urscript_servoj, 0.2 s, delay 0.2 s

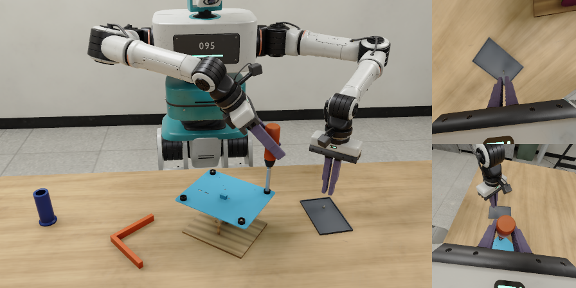R joints 106 8 -105 68 -45 53 138, 524 144 1005, 0 64 -77, 100 0 0, 37. L joints 92 60 -104 100 -91 78 4, 459 324 824, 0 0 -100, -60 -80 0, 7. Torso joints 319. Base. Camera 1355 -82 1503, -86 8 -50, 9 100 0
servoj([1.8497, 0.1350, -1.8255, 1.1918, -0.7827, 0.9202, 2.4030]) # right
rq_move(181) # right
servoj([1.6142, 1.0386, -1.8212, 1.7460, -1.5867, 1.3573, 0.0662]) # left
rq_move(241) # left
set_torso([0.319])
set_base([0.000, 0.000, 0.0000])

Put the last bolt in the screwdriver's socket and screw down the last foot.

servoj([1.8474, 0.1344, -1.8268, 1.1950, -0.7859, 0.9129, 2.4024]) # right
rq_move(200) # right
servoj([1.6007, 1.0356, -1.8244, 1.7410, -1.5942, 1.3441, 0.0660]) # left
rq_move(238) # left
set_base([0.000, 0.000, 0.0004])
